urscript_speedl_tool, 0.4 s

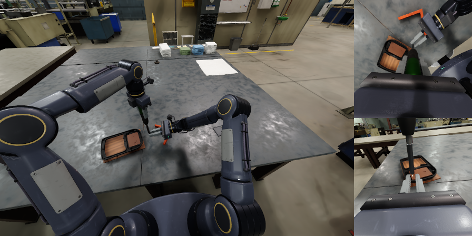R -157 585 430, -96 24 -14, -15 0 99, 13. L -170 416 428, 1 100 -1, 77 -1 -64, 30. Base. Head -9 46. Camera 685, 0 72 69, 100 0 0

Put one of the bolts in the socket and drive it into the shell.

speedl(in_tool([0.000, -0.010, -0.028, -0.09, -0.29, -0.01]), a=5) # right
rq_move(225) # right
speedl(in_tool([-0.048, -0.093, -0.004, 0.00, 0.00, 0.00]), a=5) # left
rq_move(254) # left
set_base([0.000, 0.000, 0.000])
set_head([0.00, 0.00])
